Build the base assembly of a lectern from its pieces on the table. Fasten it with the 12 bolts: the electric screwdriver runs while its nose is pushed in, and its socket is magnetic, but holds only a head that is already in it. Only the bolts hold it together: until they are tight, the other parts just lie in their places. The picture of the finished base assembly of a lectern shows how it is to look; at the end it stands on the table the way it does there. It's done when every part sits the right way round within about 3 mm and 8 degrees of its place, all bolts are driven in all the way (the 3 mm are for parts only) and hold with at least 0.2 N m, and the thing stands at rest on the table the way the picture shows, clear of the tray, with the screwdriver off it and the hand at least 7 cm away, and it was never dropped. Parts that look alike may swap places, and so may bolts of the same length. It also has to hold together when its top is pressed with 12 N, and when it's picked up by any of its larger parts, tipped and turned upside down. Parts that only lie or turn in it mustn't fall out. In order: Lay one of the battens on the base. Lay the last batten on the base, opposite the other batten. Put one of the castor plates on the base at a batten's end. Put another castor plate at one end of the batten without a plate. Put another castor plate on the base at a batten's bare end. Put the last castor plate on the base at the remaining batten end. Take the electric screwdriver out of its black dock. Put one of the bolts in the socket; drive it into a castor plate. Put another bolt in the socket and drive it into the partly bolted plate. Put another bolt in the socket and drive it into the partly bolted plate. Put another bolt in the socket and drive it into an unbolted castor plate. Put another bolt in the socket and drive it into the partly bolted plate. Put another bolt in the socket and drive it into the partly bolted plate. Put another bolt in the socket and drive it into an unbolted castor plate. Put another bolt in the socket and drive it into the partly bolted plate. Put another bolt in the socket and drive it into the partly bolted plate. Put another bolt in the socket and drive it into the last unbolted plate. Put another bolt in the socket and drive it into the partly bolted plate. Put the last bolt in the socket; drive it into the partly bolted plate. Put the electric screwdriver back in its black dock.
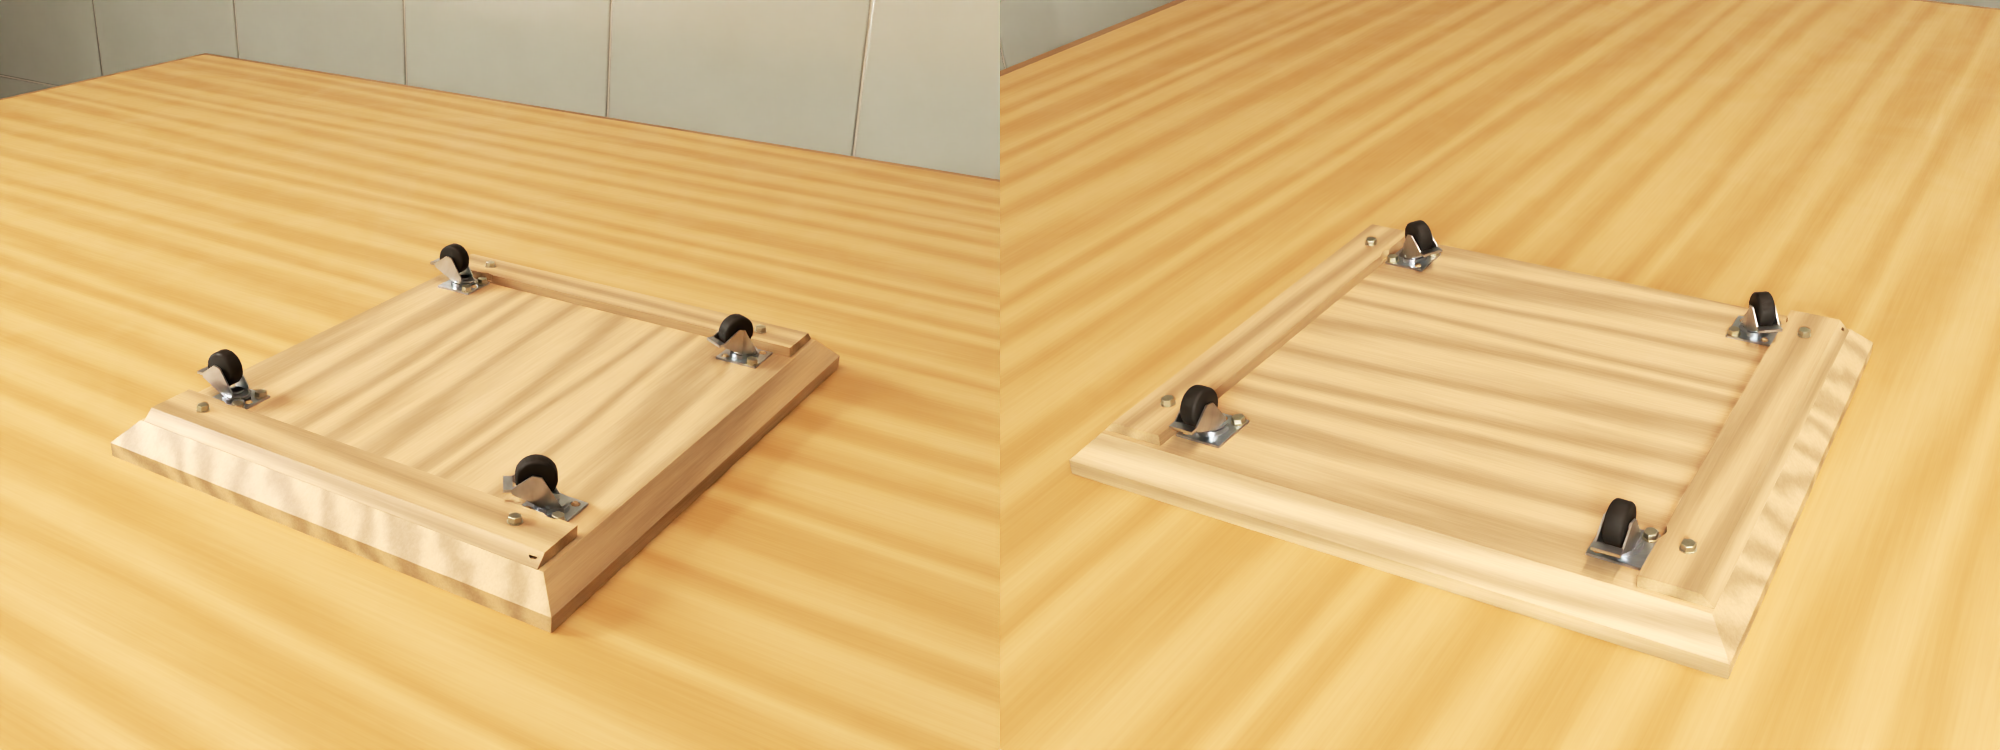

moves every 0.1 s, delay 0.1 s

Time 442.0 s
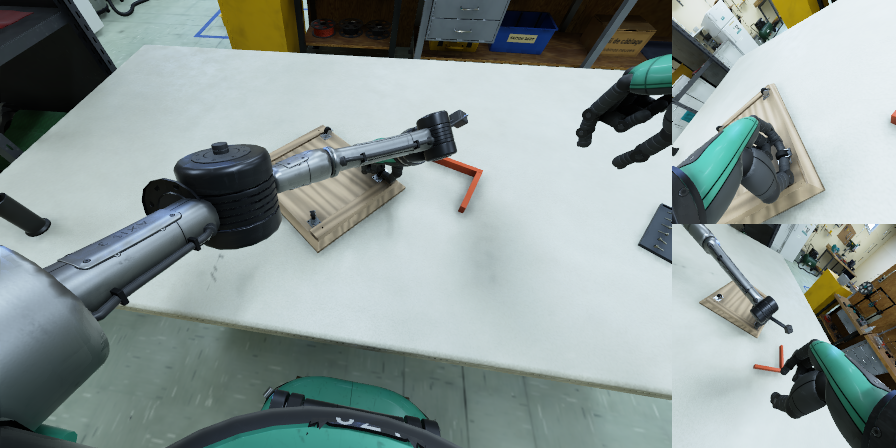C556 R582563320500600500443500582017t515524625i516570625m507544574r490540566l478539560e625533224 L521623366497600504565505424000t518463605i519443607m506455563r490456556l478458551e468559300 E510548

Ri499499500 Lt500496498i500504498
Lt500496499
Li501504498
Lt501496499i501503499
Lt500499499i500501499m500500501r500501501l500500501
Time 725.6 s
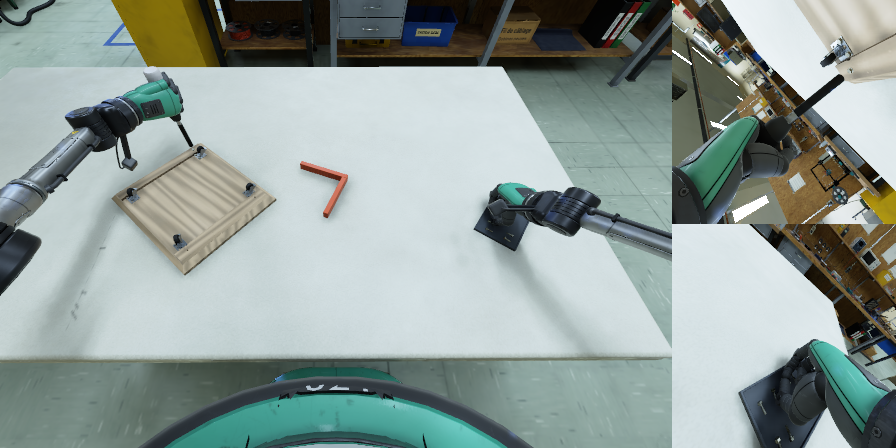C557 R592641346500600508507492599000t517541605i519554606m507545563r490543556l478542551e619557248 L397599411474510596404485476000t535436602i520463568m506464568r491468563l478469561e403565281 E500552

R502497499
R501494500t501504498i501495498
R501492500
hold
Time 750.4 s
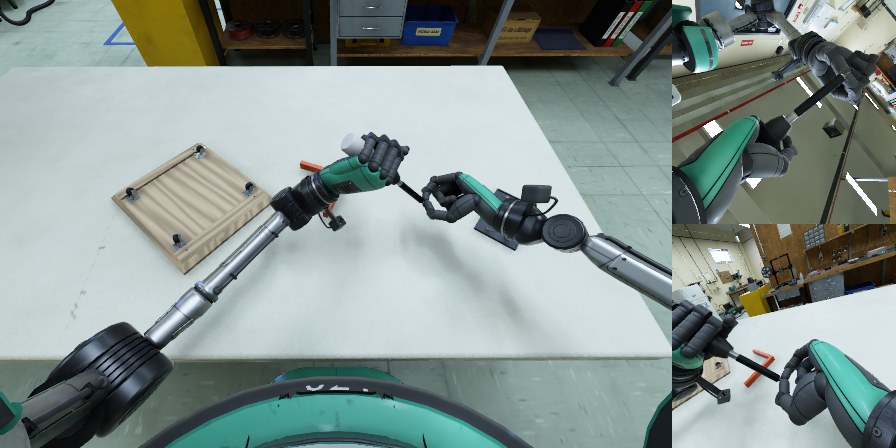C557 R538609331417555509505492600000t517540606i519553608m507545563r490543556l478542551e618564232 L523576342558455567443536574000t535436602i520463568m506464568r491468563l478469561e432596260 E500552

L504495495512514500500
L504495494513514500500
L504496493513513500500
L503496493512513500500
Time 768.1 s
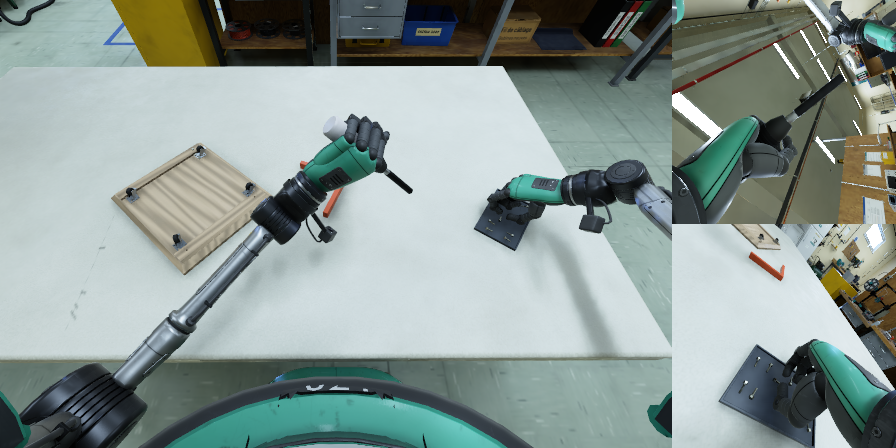C557 R595638343494600505421492560002t518534607i518559608m506543574r490541566l479540559e610571249 L513573345536478591427553542000t535436602i520463568m505464568r491468564l478469561e425600246 E500552

R500504500 Ll500492487
hold
hold
hold
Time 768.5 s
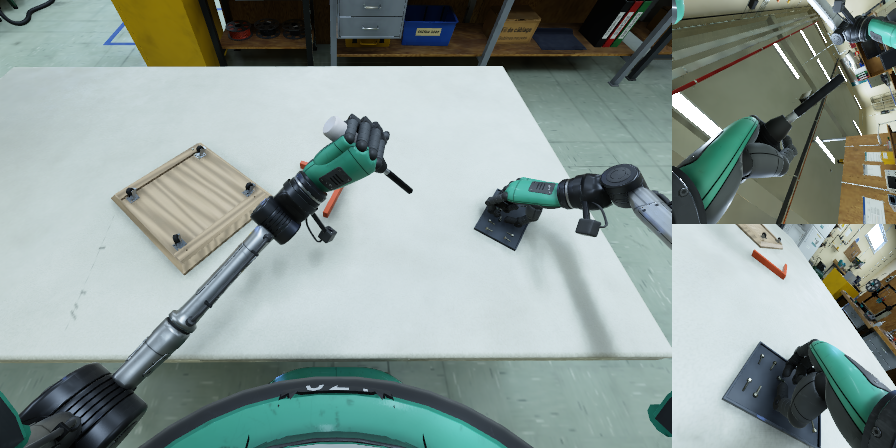C557 R595640344494600505420492560002t518534607i518559608m506543574r490541566l479540559e610572250 L513573345536478591427553542000t535436602i520463568m505464568r491468563l478469561e425600246 E500552

Li501492488m500491492
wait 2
R500500500
R500501500
R500502500
R500503500
R500503500
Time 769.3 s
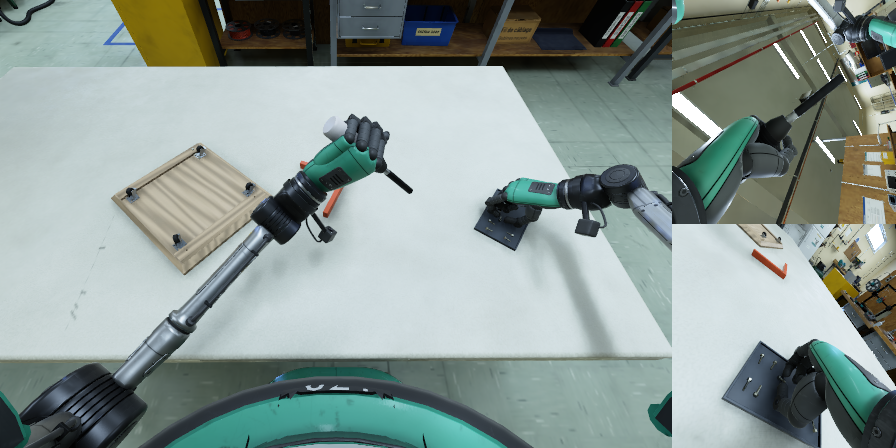C557 R595641344494600505421492560002t518535606i518559608m506543574r490541566l479540559e610572250 L513573345536478591427553542000t535436602i520463568m505464568r491468563l478469561e425600246 E500552

R499503499
R499503499
Rt500499501 Li501491489r498491492
hold
Rt500501500i500497499m500500499 Lm500491493
Rt501504499i501495498m500500497r500500497l500500498
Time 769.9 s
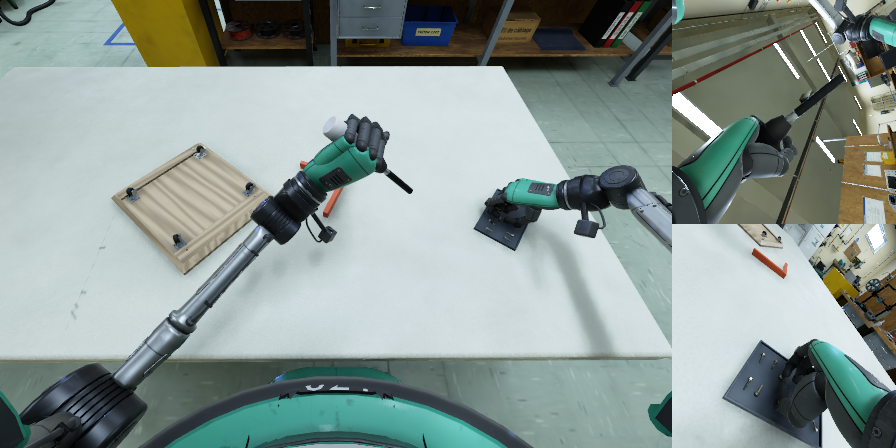C557 R596641344494600505421492560001t517535605i518559608m506543574r490541566l479540559e610572250 L513573346536478591427553542000t535436602i520463568m505464568r490468564l478469561e425600247 E500552

R500503500t501505498i501494497
Rt501505499m500500497r500500497l500500497
R499499500i500497499m500500497r500500497
R499502500m500500497l501500498 Lr499491491
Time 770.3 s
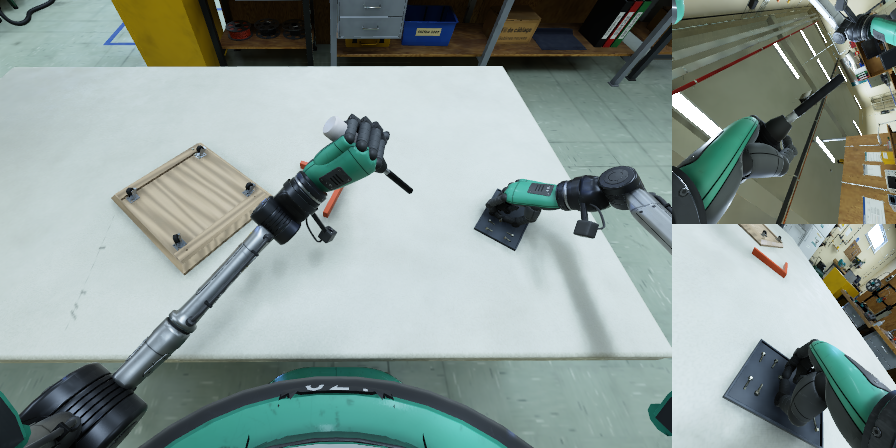C557 R595641344494600505421492560000t518540604i519554605m506543570r490541562l479540556e609572250 L513573345536478591427553542000t535436602i520463568m506464568r490468564l478469561e425600246 E500552

Rt500502500i500497500m500500497r500500497l501501498
R500503499t500503499m500500497r500500497l500501498
Ri501497499m500500497l500500498 Lm500492492
Ri501496499m500500497r499501497l500500498
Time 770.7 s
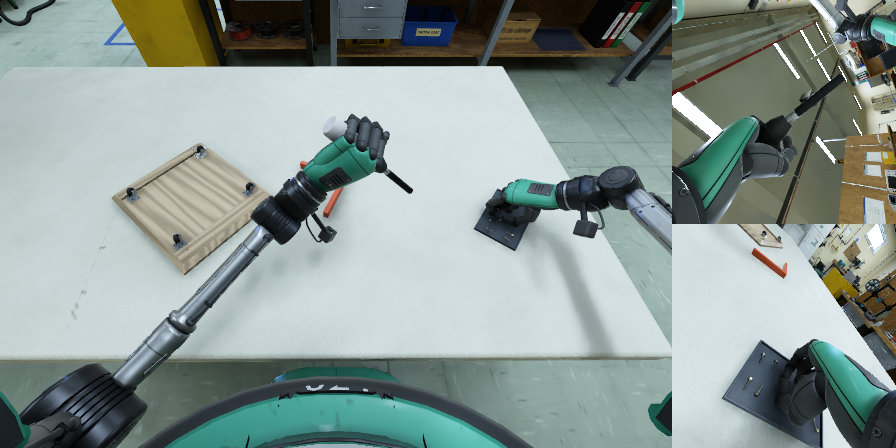C557 R596641344494600505421492560000t518540604i519554606m506543566r491541559l479540554e609573250 L513573346536478590427553542000t535436602i520463568m506464568r491468563l478469561e425600247 E500552

Rl500500498
Rm500501498
Rt500504499r500501499l500501499
Rm500501499l500501499
Rr500501499
Rr500501499
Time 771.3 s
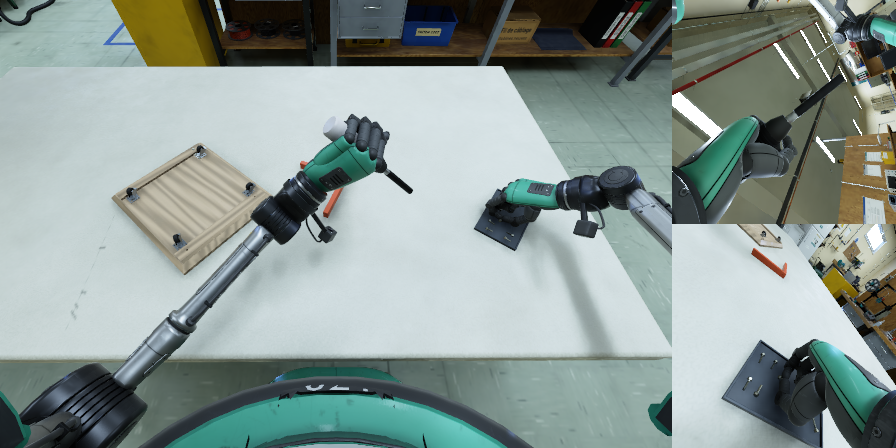C557 R596641344494600505421492560000t518540604i520554606m506545563r490542556l478541551e609573250 L513573346536478591427553542000t535436602i520463568m506464568r491468563l478469561e425600246 E500552

Lr499490492
Ll500491488
Re482522498
hold
R500501498t500503499 Lm499491492
R500498499t500501500i500498499m500500501r500500501l500500501
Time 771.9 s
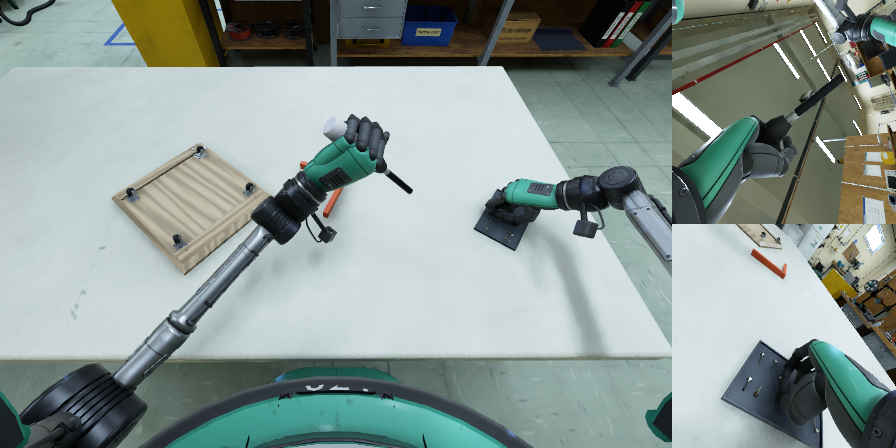C557 R596641344494600505421492560000t518541604i520554607m506545563r490543556l478541551e605578250 L513574346536478591427553542000t535436602i520463568m506464568r491468564l478469561e425600246 E500552

R500495499m500500502r500500502
R500492500t500502500i500497499m500500503r500499503l501499502
R499493500 Lr499491491
Rt500503499
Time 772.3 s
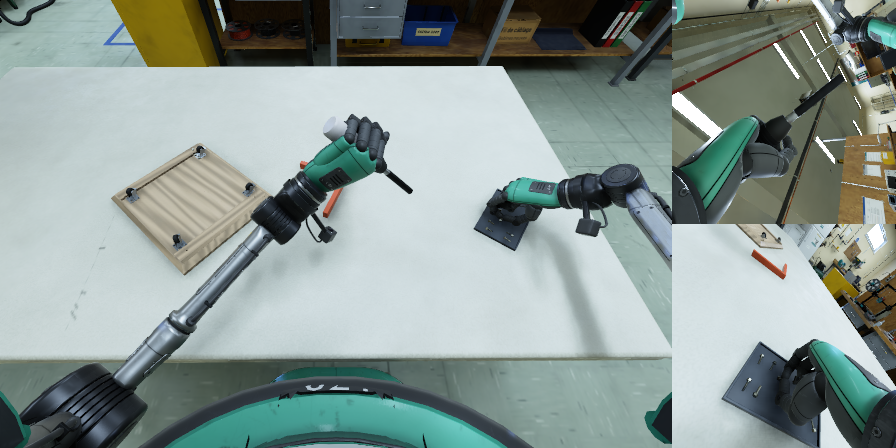C557 R595639344494600505421492560000t518540605i519553607m506545565r490542558l478541553e606577249 L513574346536478591427553542000t535436602i520463568m505464568r491468564l478469561e425600246 E500552

Rt501504498i501496497r500501499
Rt501505498i501495497m500500499l500501499 Li500492488
Rm500500498r500501498
Rl500501498
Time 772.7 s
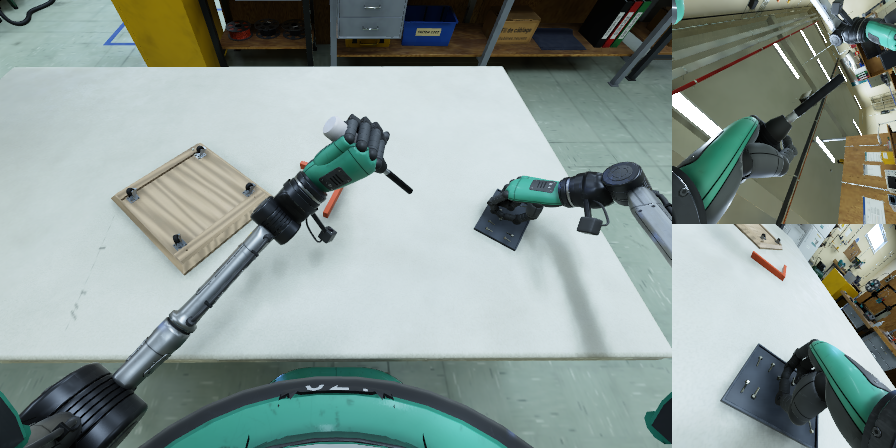C557 R595639344494600505421492560000t518541605i519553607m506545565r490542558l479541553e606577249 L513574346536478591427553542000t535436602i520463568m505464568r491468564l478469561e425600246 E500552

Rm500500498
Rr499501499
Ri501494497
R500498500 L499499500m500491492
R500495500 L498498500
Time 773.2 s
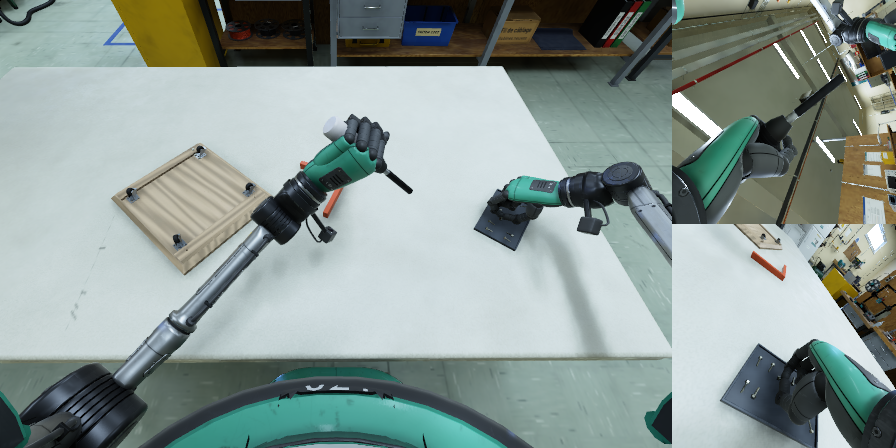C557 R595639344494600505421492560000t518541606i519553608m506545563r490543556l478542551e606577249 L513574346536478591427553542000t535436602i520463568m505464568r491468564l478469561e425600246 E500552

R500492500t501505497 L496497499
R500488499499500501500
R497485499499502502500 L498500499
R490483498498505506500 L500501499l500492487
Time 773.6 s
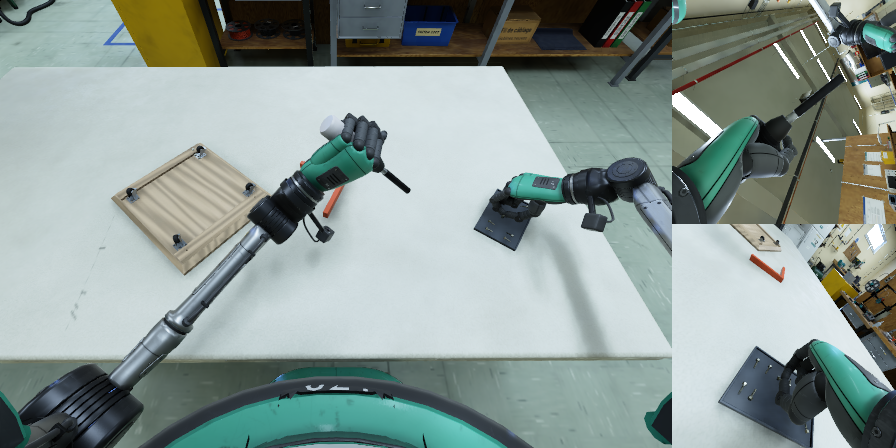C557 R595635344493600504421492561000t518541606i519553608m506545563r490543556l478542551e607576248 L512573345536478591427553542000t535436602i520463568m505464568r491468564l478469561e424599246 E500552

R483485496496508509500 L502501499
R479487494494510512500 L503501500
R476489494493511513500 L502501500i501491488
R475491494494512514500 L502501500
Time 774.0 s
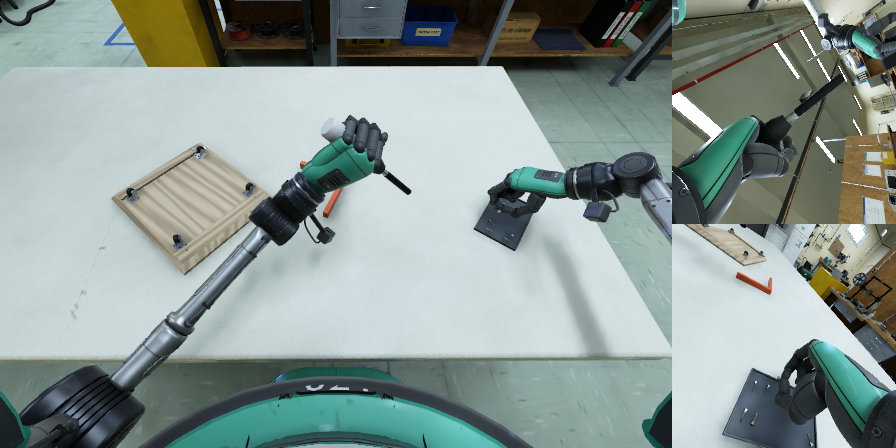C557 R587628342479598500431486571000t518541606i519553608m506545563r490543556l478542551e608577244 L512574345536478591427553542000t535436602i520463568m505464568r491468563l478469561e425600246 E500552

R474491494494512514500 L502501499
R474491493493512514500 L502501499
R474491493493512514500 L502501500l501491487
R474492492494512514500e499504484 L502501500
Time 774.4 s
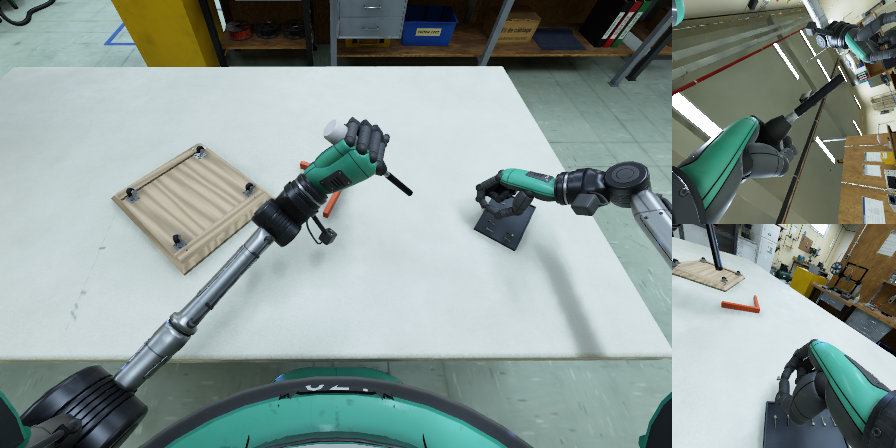C557 R575624339459591496449481584000t518541606i519553608m506545563r490543556l478542551e606580238 L513575345536478591427553542000t535436602i520463568m505464568r491468563l478469561e426600246 E500552

R475492492494512514500 L502501500
R475492493494512514500
R475492493494512514500 L501500499
R475492493493512514500 L501501500
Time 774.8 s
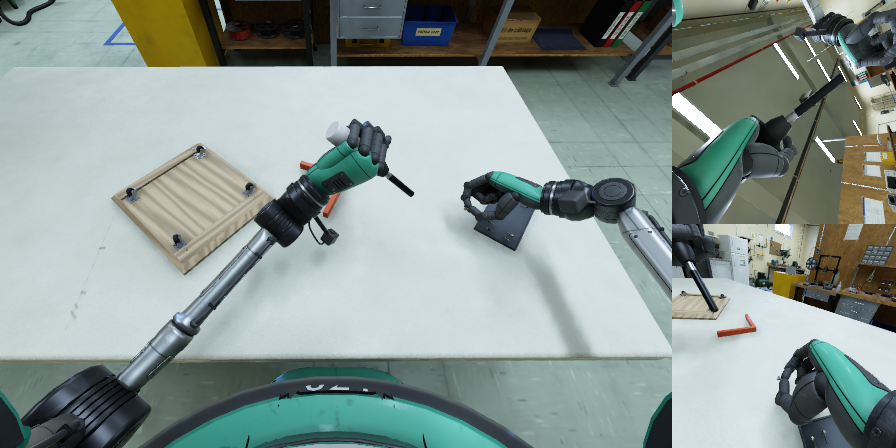C557 R563620336441581497469481593000t518541606i519553608m506545563r490543556l478542551e605582231 L514575345536478590427553542000t535436602i520463568m505464568r491468563l478469561e426600246 E500552

R475492493493512514500 L502501500
R474492493494512514500 L502501500
R474492492494512514500 L502501499
R474490492494512513500 L502501499
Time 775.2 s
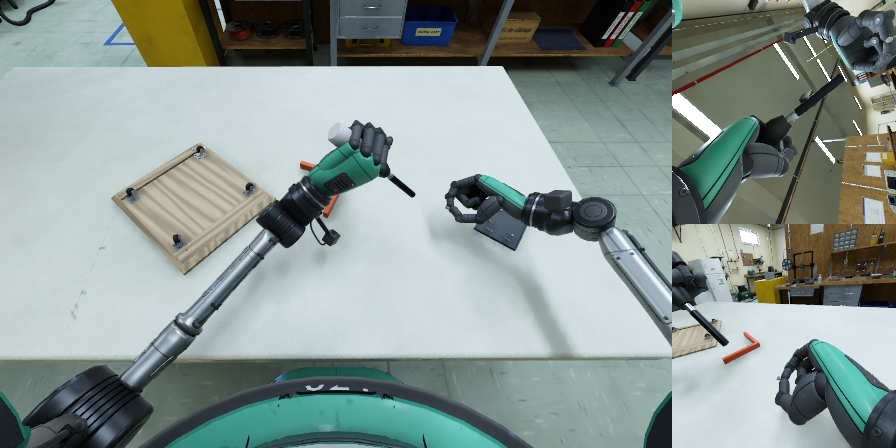C557 R551616333425566502490486599000t518541606i519553608m506545563r490543556l478542551e602584225 L515576345536478591427553542000t535436602i520463568m505464568r491468563l478469561e427600246 E500552

R475490492495510511500i501495496 L501501499
R480491495497506508500 L501501500
R485493498498503504500 L501501500
R490493499499502502500 L502501500i501491489l500492487
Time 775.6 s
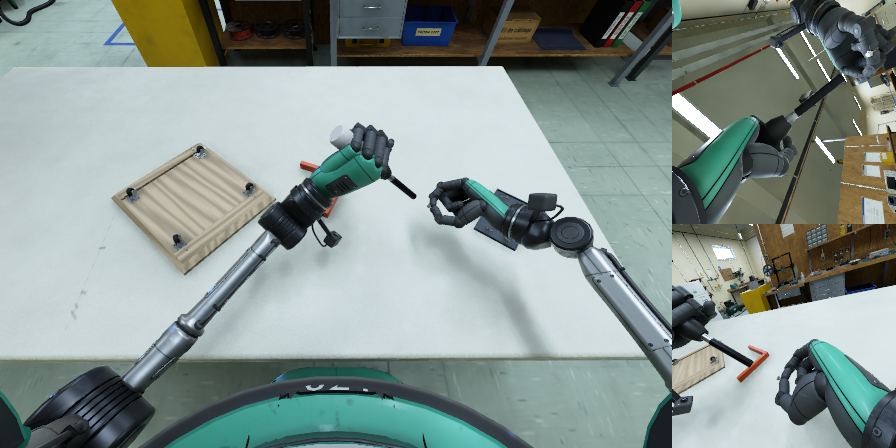C557 R542612331417555508504492600000t518541606i519553607m506545563r490543556l478542551e601585221 L515577345536478591427553542000t535436602i520463568m505464568r491468563l478469561e428600246 E500552

R493493500 L502501500
R495495499 L502501500
R496496499
hold
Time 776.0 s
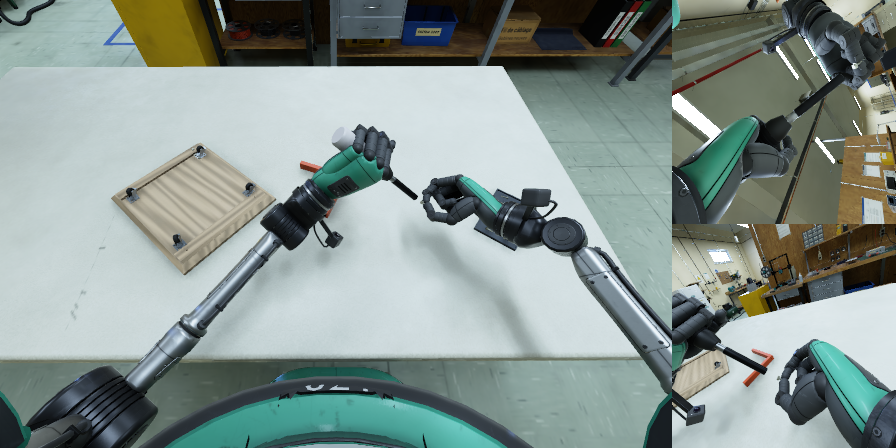C557 R539610331417555509506492600000t518541606i519553607m506545563r490543556l478542551e600585221 L516578345536478591427553542000t535436602i520463568m505464568r491468563l478469561e429601246 E500552

hold
hold
hold
R500499500
hold
hold
hold
hold
hold
Lm500491492
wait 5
L501502500496497500500
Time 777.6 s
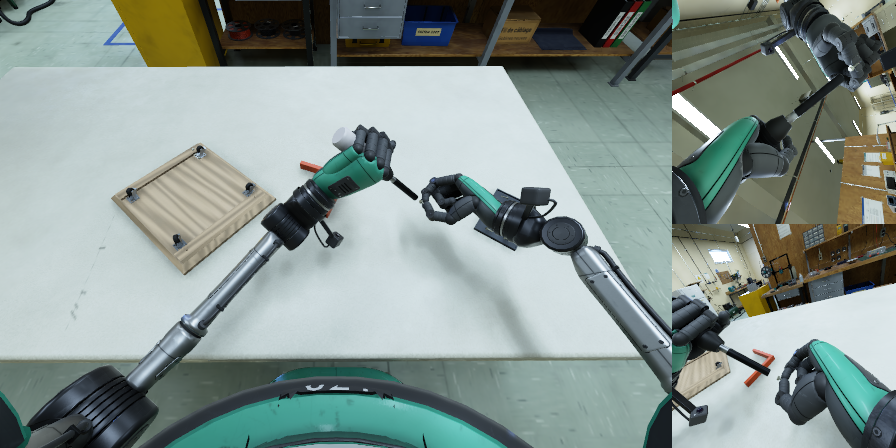C557 R538609331417555509506492600000t518541606i519553607m506545563r490543556l478542551e601585221 L516578345536478591427553542000t535436602i520463568m506464568r491468563l478469561e429601246 E500552

L501505501492493500500
L500506501490491500500l500491488
L500506501490490500500
L501505500493493500500
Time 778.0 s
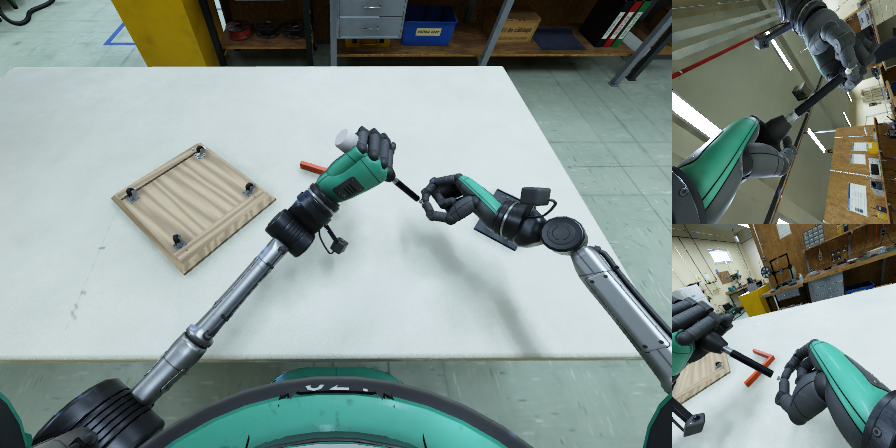C557 R538609331417555509506492600000t518541606i519553607m506545563r490543556l478542551e600585221 L516580346527488596423557529000t535436602i520463568m506464568r491468563l478469561e433602240 E500552

L502503500
L502502500
L503501500
L504499499504504500500
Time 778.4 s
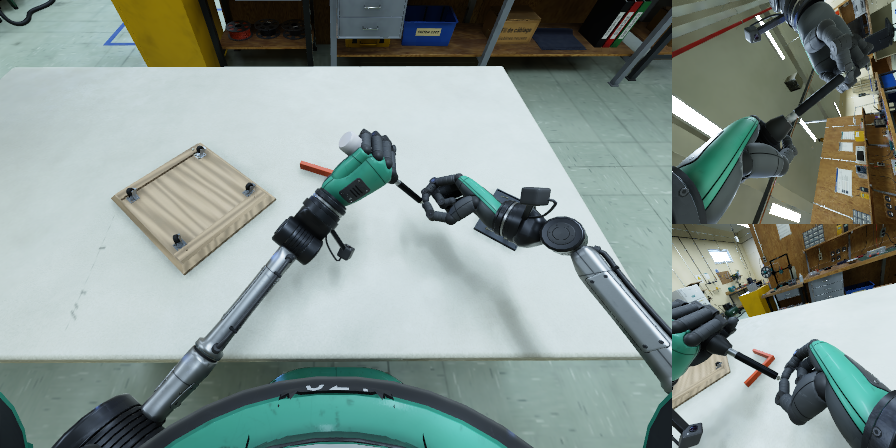C557 R538609331417555509506492600000t518541606i519553607m506545563r490543556l478542551e601585221 L517582346523492597422558523000t535436602i520463568m506464568r491468563l478469561e436603238 E500552

L506496498509510500500
L506495498512513500500
L505494498513513500500
L505494497513513500500
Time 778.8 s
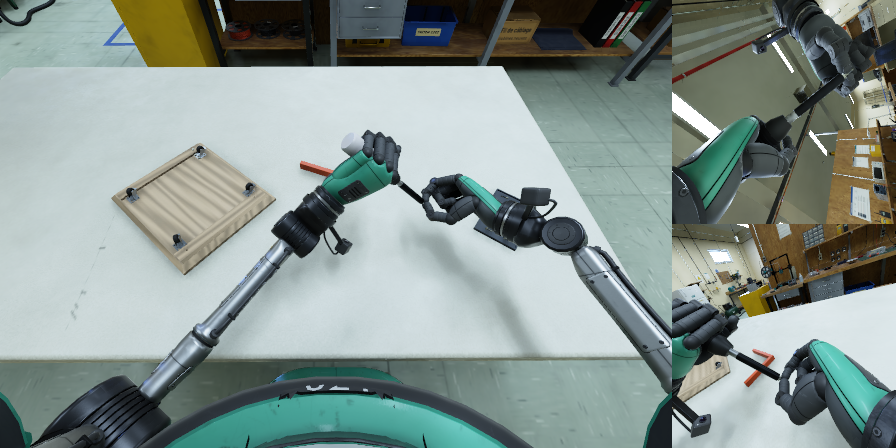C557 R538609331417555509506492600000t518541606i519553607m506545563r490543556l478542551e601585221 L519580345536478591427554542000t535436602i520463568m506464568r491468563l478469561e431601247 E500552

L506495497513513500500
L506495496513513500500
L505495496513513501500
L504495496513513501500
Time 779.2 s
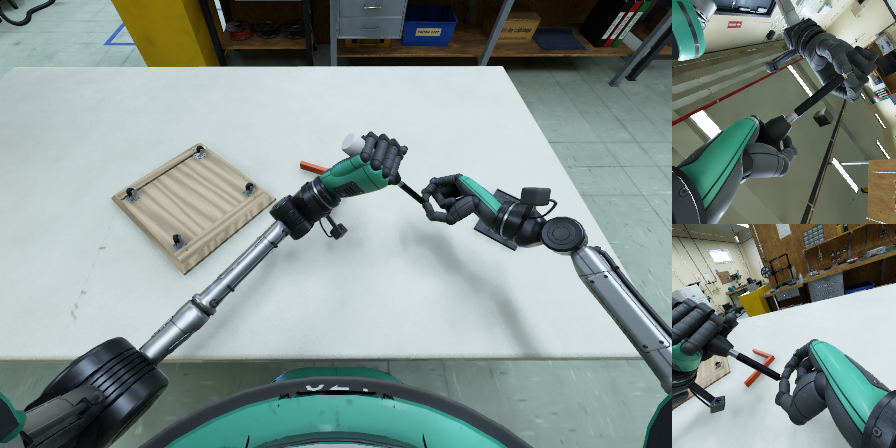C557 R538609331417555509506492600000t518541606i519553607m506545563r490543556l478542551e600585221 L522577343552461576437543565000t535436602i520463568m506464568r491468563l478469561e430597258 E500552

L504495495513513500500
L504495494513513500500
L504495494513513500500
L503496494513513500500
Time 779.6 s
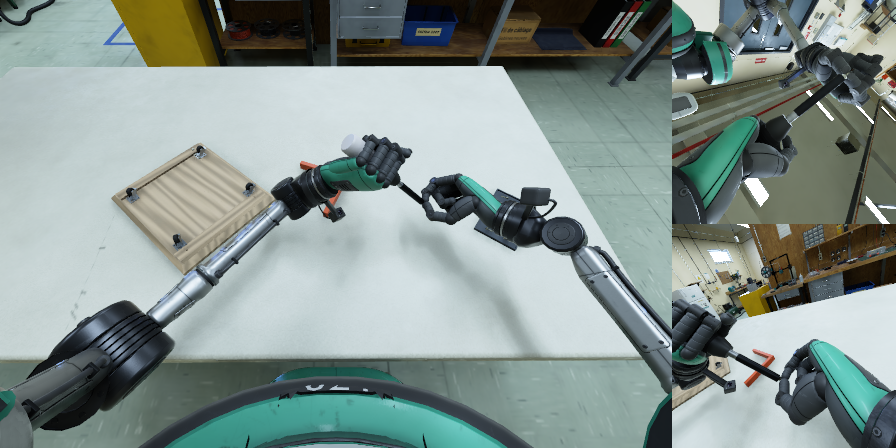C557 R538609331417555509506492600000t518541606i519553607m506545563r490543556l478542551e600585221 L524575340565449555452528583000t535436602i520463568m506464568r491468563l478469561e432592268 E500552

L503496494513513500500
L503496494513513500500
L504496493513513500500
L503497492513513501500
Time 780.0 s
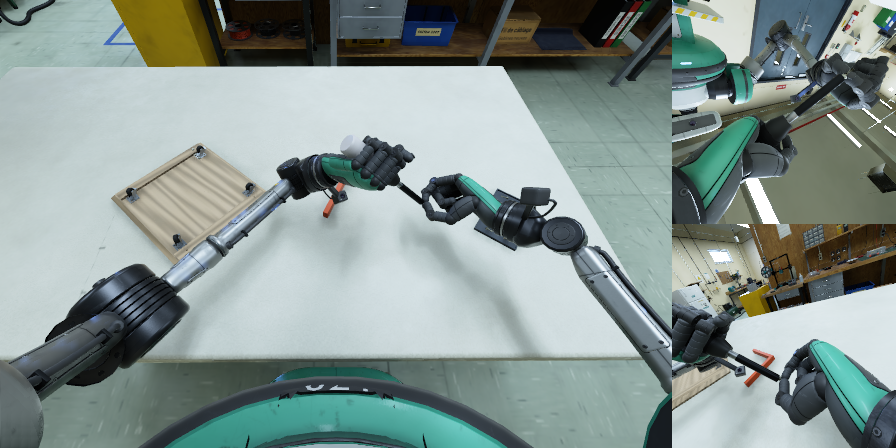C557 R538609331417555509506492600000t518541605i519553607m506545563r490543556l478542551e601585221 L525574336573439530469510595000t535436602i520463568m506464568r491468563l478469561e438586278 E500552

L502498493512512501500
L501498498504505500500i500492488
L501498503494494500500
L500500506488488501500
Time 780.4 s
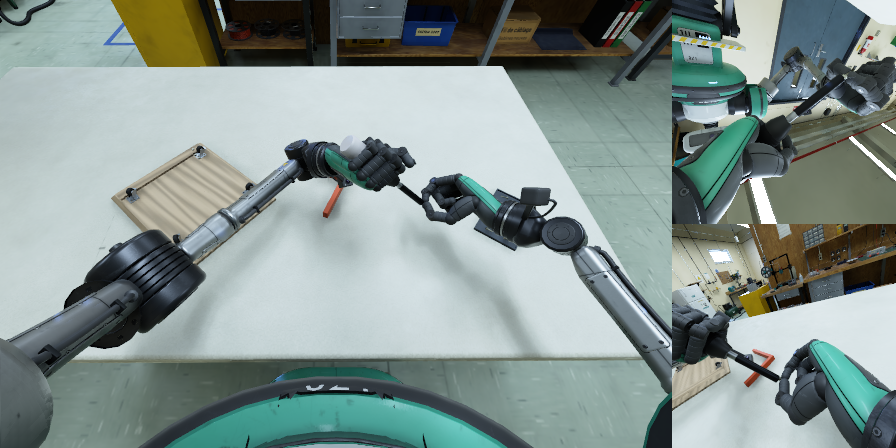C557 R538609331417555509506492600000t518541605i519553607m506545563r490543556l478542551e600585221 L526573334576437516480500598000t535436602i520463568m506464568r491468563l478469561e440584280 E500552

L498501506487487500500
L497501506487487500500
L497502507486486500500
L497502507486486500500
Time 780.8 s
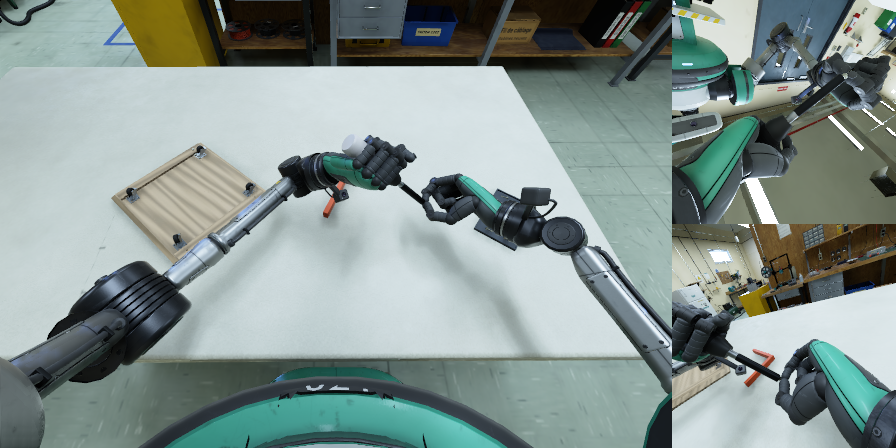C557 R538609331417555509506492600000t518541605i519553607m506545563r490543556l478542551e601585221 L525574338571443542461518590000t535436602i520463568m506464568r491468563l478469561e434591271 E500552

L496502506487487500500
L496502505487487500500i501492488
L496503506487487500500m499491492l500492487
L496504505487487500500
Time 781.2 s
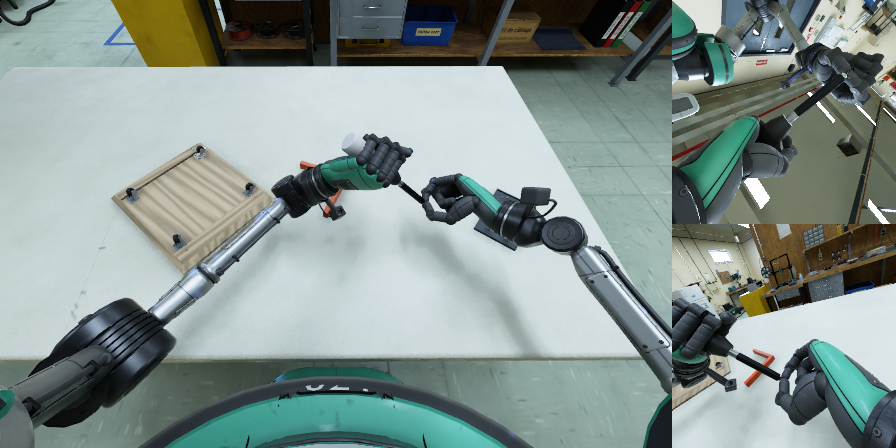C557 R538609331417555509506492600000t518541605i519553607m506545563r490543556l478542551e601585221 L523576341560454565445535576000t535436602i520463568m506464568r491468563l478469561e431596261 E500552

L495504504486487500500
L495504503486486500500
L495504503487486500500l501491487
L495504503487487500500
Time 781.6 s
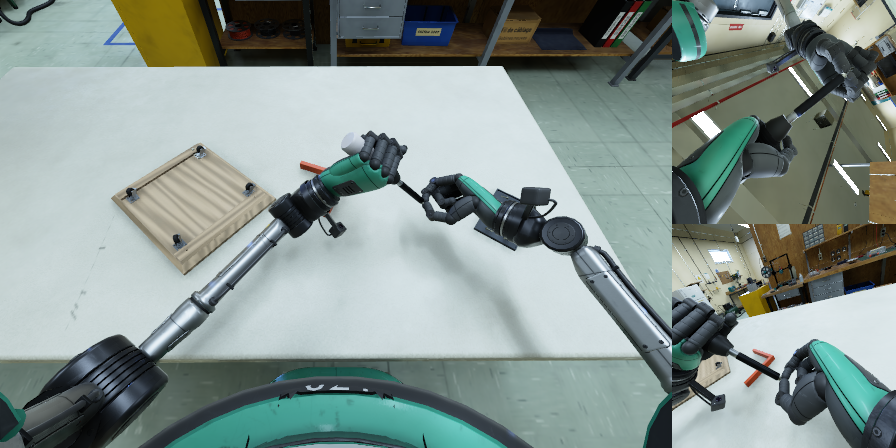C557 R538609331417555509506492600000t518541605i519553607m506545563r490543556l478542551e601585221 L521579344545469583432548555000t535436602i520463568m505464568r491468563l478469561e431600250 E500552

L495505503486487500500
L495505502486487500500i501491489
L495505501487487500500
L497503500491491500500
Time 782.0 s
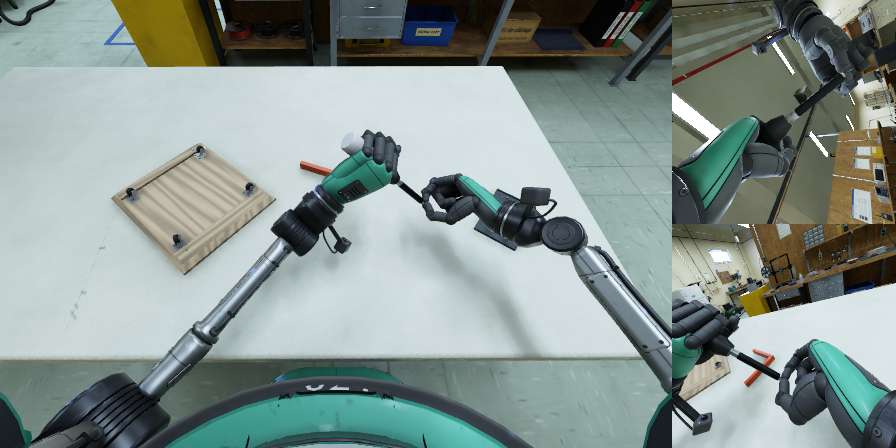C557 R538609331417555509506492600000t518541605i519553607m506545563r490543556l478542551e601585221 L518582346528487595423556531000t535436602i520463568m505464568r491468563l478469561e435602240 E500552

L498501500m500491493
hold
hold
hold
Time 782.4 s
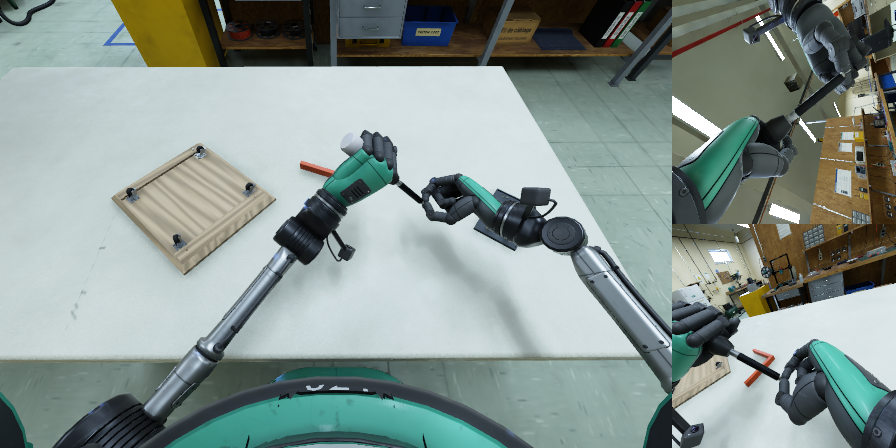C557 R538609331417555509506492600000t518541605i519553607m506545563r490543556l478542551e601585221 L517583346523492597422558523000t535436602i520463568m505464568r491468563l478469561e435603238 E500552

hold
Rt500504498i501495497
Rt500503499i501496498 Ll500492488
Rt500502499i501497498
Rm500500501r500499500l500500501
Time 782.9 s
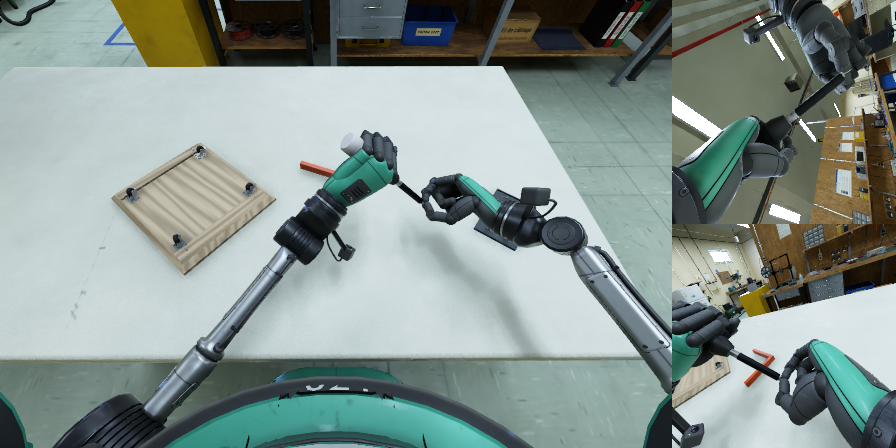C557 R538609331417555509506492600000t517540606i519553607m506545563r490543556l478542551e601585221 L517583346523492597422558523000t535436602i520463568m505464568r491468563l478469561e435603238 E500552

Rm500500502r500499501
Rr500499502l501499502
Rt500501499i500498498m500500502
Ri500498499m500500502r500499502 Lm500492492
Rt500501500l500500501
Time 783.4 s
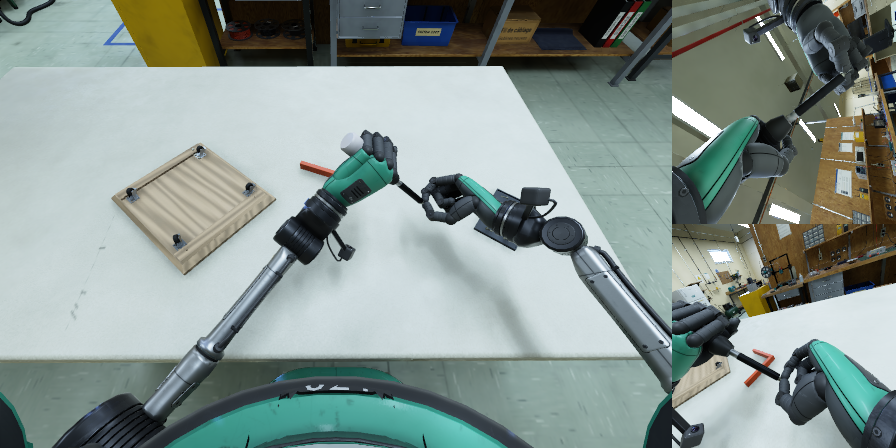C557 R538609331417555509506492600000t517540605i519553607m506544565r490542558l479541553e600585221 L517583346523492597422558523000t535436602i520463568m505464568r491468563l478469561e435603238 E500552

Rm500500502
Rr500500501l500500501 L499498499
L498497499
L497496500
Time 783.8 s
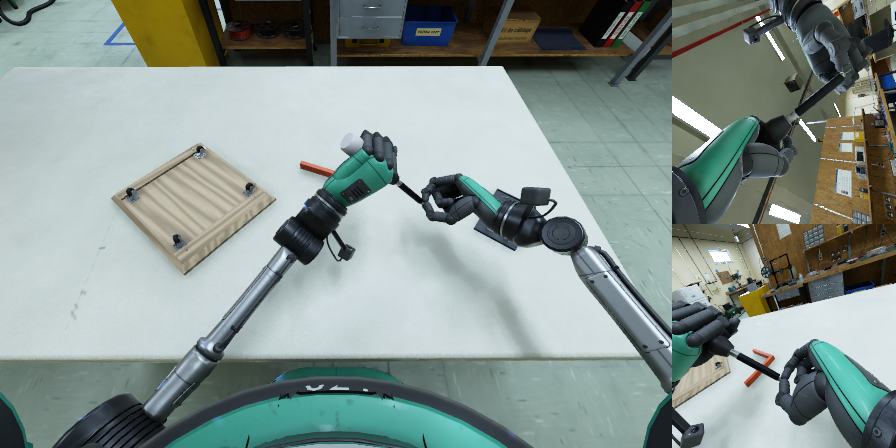C557 R538609331417555509506492600000t517540606i519553607m506544567r490541560l478541554e600585221 L517582346523492597422558523000t535436602i520463568m506464568r491468563l478469561e435603238 E500552

L497494500503503500500
L498491499507507500500
L498490498509509500500
L499490498509510500500
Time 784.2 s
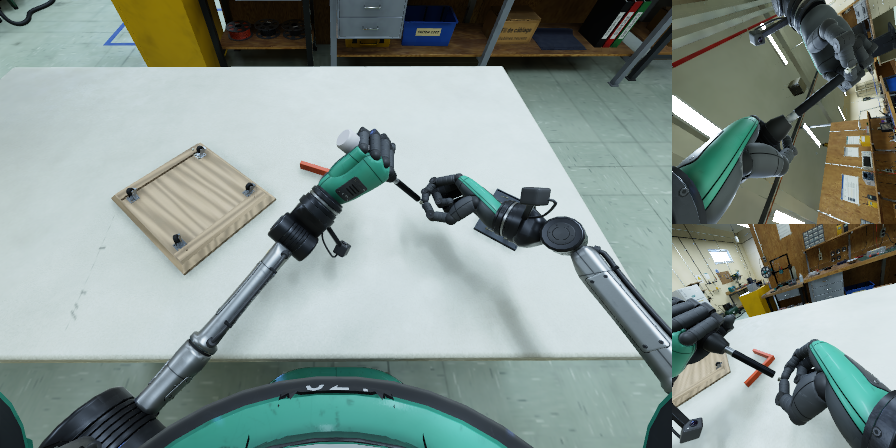C557 R538609331417555509506492600000t517540606i519553607m506544567r490542560l478541554e600585221 L516579346529485594424556533000t535436602i520463568m506464568r491468563l478469561e430602243 E500552

L499494499506507500500
L500498500
hold
hold
